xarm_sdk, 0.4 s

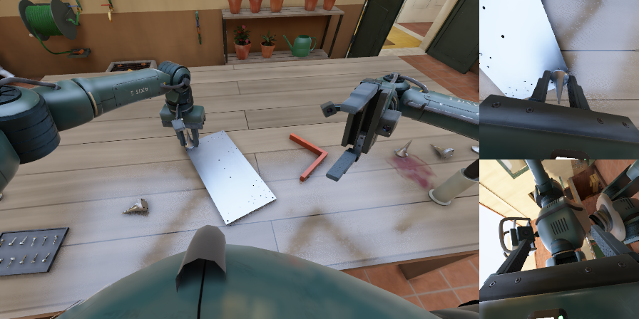R 310 -190 264, -64 77 6, -18 -8 -98, 110. L 592 83 33, 0 0 -100, 23 97 0, 32. Base. Camera 107 -10 483, 66 -8 -75, -13 -99 0
right.set_servo_cartesian([309.6, -190.2, 264.2, -86.7, 11.0, 40.3])
right.set_gripper_position(850)
left.set_servo_cartesian([592.0, 82.9, 33.2, 179.9, -0.2, 166.7])
left.set_gripper_position(247)
base.move(0.0, 0.0, 0.0)

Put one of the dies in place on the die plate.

right.set_servo_cartesian([309.5, -190.3, 264.2, -86.6, 11.0, 40.3])
left.set_servo_cartesian([590.8, 83.1, 23.3, 179.9, -0.2, 166.7])
left.set_gripper_position(195)
base.move(-0.1, 0.2, 0.0)
